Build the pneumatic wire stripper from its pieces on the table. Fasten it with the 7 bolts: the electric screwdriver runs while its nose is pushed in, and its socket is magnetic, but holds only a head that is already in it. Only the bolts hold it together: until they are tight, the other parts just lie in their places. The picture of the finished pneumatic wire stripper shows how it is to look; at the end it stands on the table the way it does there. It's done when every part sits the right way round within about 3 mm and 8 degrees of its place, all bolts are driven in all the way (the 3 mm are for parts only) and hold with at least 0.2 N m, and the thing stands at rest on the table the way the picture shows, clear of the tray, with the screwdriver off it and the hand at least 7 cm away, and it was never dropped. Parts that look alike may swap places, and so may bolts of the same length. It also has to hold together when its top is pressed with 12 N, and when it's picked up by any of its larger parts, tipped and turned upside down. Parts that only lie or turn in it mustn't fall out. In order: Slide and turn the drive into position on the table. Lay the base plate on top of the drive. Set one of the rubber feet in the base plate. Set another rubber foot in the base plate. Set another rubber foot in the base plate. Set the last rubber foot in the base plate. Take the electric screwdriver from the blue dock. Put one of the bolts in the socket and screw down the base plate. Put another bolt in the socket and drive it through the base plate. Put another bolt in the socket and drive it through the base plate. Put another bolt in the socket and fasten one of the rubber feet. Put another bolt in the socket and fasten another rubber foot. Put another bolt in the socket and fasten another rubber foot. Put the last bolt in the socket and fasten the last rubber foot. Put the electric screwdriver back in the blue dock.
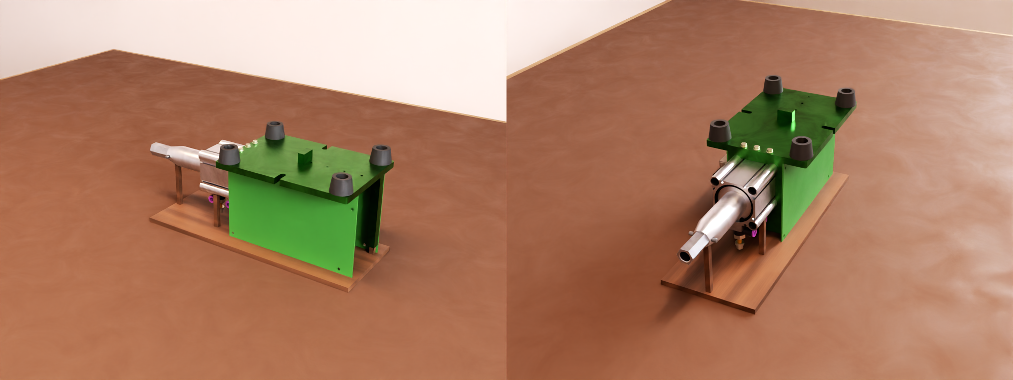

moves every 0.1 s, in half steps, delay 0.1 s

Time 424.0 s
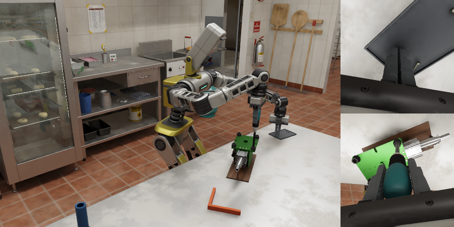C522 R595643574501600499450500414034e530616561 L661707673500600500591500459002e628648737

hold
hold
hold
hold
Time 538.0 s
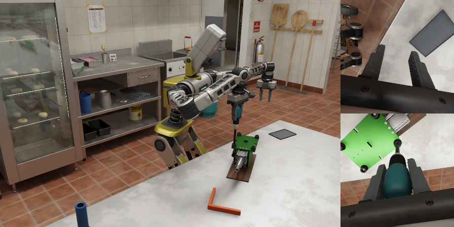C522 R574643582500600500428500431034e514620556 L643658697500600499586499449040e623631760

hold
hold
hold
hold
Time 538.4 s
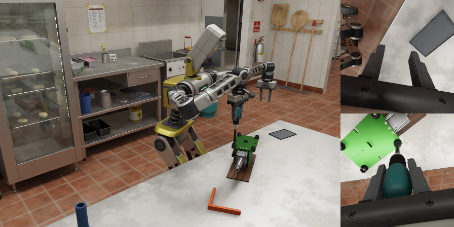C522 R574643582500600500428500431034e514620556 L643658697500600499586500449040e623631760

hold
hold
hold
R500510500
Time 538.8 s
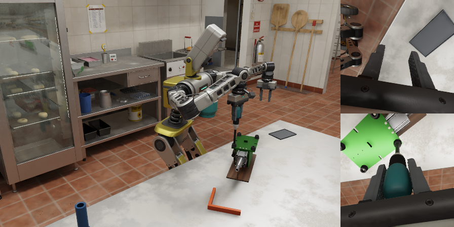C522 R574643582500600500428500431034e514620556 L643658697500600499586500449040e623631760

hold
hold
R501510497
hold
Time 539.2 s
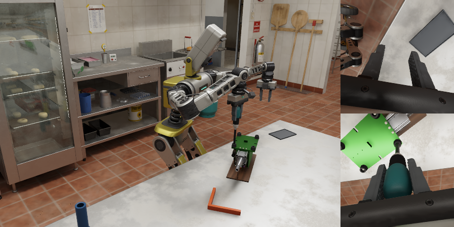C522 R574643582500600500428500430034e514620556 L643658697500600499586499449040e623631760

R500512500
R500512500
hold
hold
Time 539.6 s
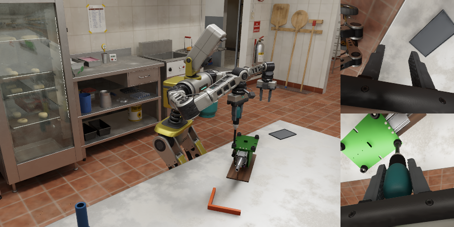C522 R574643582500600500428500431034e514620556 L643658697500600499586499449040e623631760

hold
hold
Re502514499
hold
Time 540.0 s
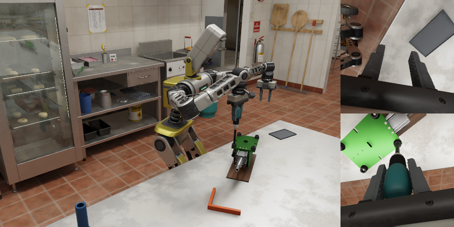C522 R574643582500600500428500431034e514620556 L643658697500600499586499449040e623631760

hold
R500510500
hold
hold
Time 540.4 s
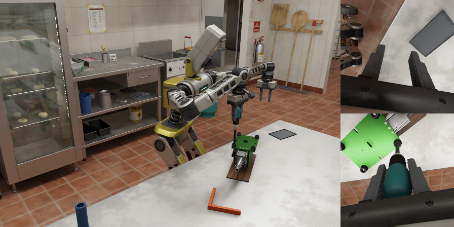C522 R574643582500600500428500431034e515621556 L643658697500600499586499449040e623631760

hold
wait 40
R501510497
R501508497e495494498
R499502498
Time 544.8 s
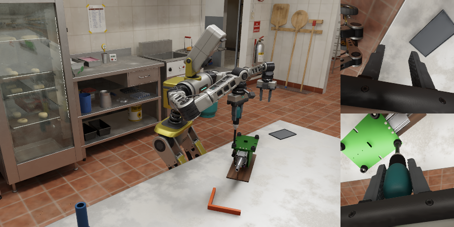C522 R574643582500600500428500431034e515621556 L643658697500600499586499449040e623631760

R500494500e496484502
R500484500e497478503
R502468499e498468505
R500448500e500454509
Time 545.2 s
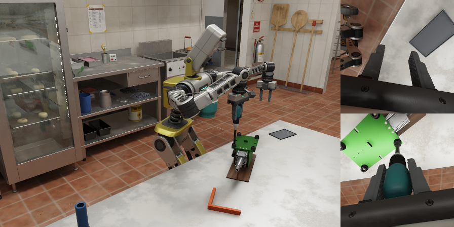C522 R574642582500600500428500431034e514618556 L643659697500600500586500449040e623631760

R499440503e499450512
R499446503e498456510
R499458503e498464510
R501476502
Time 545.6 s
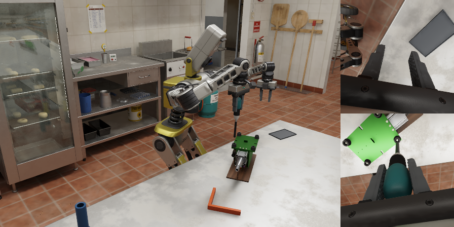C522 R574630582500600500428500431034e514608558 L643658697500600499586500449040e623631760

hold
hold
hold
hold
hold
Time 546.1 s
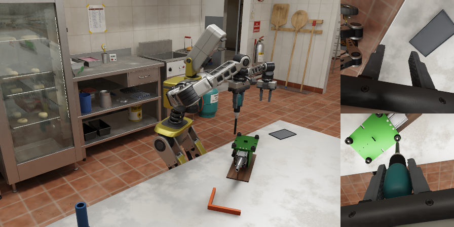C522 R574628582500600500428500431034e514605559 L643658697500600499586500449040e623631760

B500500501
R503498501500498500500 L500500504 B500500505
R509498505500496500500 L499500512500498500500 B500500513
R517498510500496500500 L498500520500496500500 B500500521
R523500514500494500500 L497502529500494500500 B500500530
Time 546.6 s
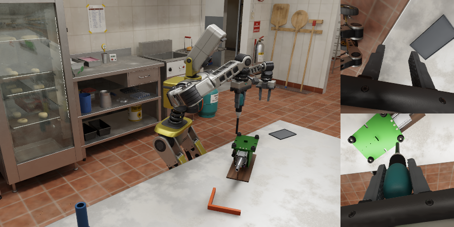C522 R578628584500600500431500428034e517605559 L642658701500600500588500452040e621631763

R524500516500492500500 L495500532500492500500 B500500537
R523498517500492500500 L495500532500492500500 B500500545
R521498518499494498500 L491500530500494500500 B500500551
R520498519499494498500 L490500528501494502500 B500500558
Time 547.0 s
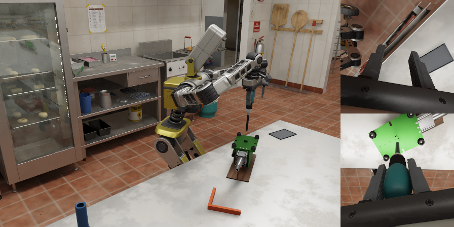C522 R594628596500600500444500417034e535604562 L638658722500600500595499468040e608631779

R517498518500494500500 L490500525500494502500 B500500564
R516498517500494500500 L490500522500494500500 B500500569
R513498516500494500500 L489500520500494500500 B500500573
R510498515 L490500517500496500500 B500500577
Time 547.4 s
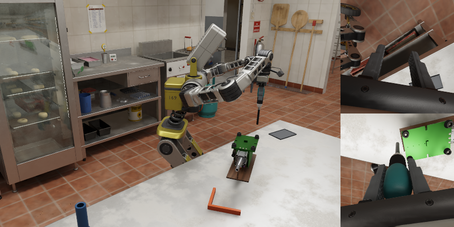C522 R612628617500600500466500406034e561604570 L625658750500600500600500491040e583630797

R509500514500496500500 L491500514500496500500 B500500580
R506500512 L492500512 B500500582
R503498508500498500500 L491500509500498500500 B500500583
R501498506500498498500 L493500505500498500500 B500500584
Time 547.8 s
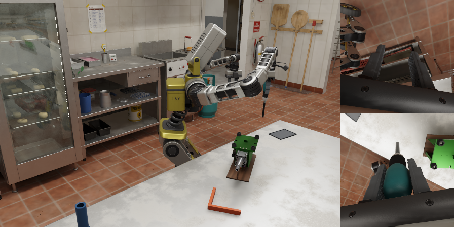C522 R627628644500600500492500400034e589603587 L603658776500600500598500518040e551630811

R501498504 B500500583
B500500582
R499498497 B500500580
R498498495 L503500499 B500500578
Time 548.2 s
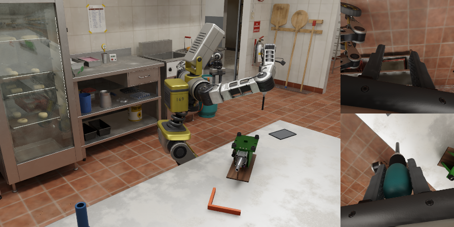C522 R633628673500600500517500402034e611603608 L577658794500600500591500542040e517630815

R500498491500502500500 L506500496500502500500 B500500574
R500498488 L512500495 B500500570
R500500486500504500500 L515500495500504500500 B500500565
R502498484500504500500e497496483 L516500494500504500500 B500500559
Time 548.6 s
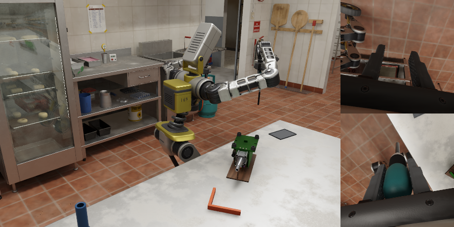C522 R633628696500600500537500407034e625603629 L554658804501600499580500560040e489630811

R503498480500506500500 L521500493500504500500 B500500553
R504498477500506500500 L524500494500506500500 B500500546
R505500477500506500500 L524500495500506500500 B500500539
R504498476500506500500 L527498496500506500500 B500500531
